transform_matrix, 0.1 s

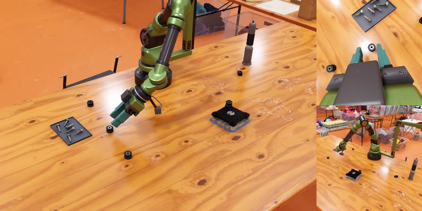R 236 -334 57, -31 -64 -71, -90 44 0, 41. Camera 1199 -852 815, -68 50 -54, 59 81 1
matrix: -0.310 -0.900 -0.308 0.236 -0.635 0.437 -0.637 -0.334 0.707 -0.002 -0.707 0.057; gripper: 0.041

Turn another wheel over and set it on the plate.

matrix: -0.331 -0.885 -0.328 0.226 -0.625 0.466 -0.627 -0.346 0.707 -0.003 -0.707 0.044
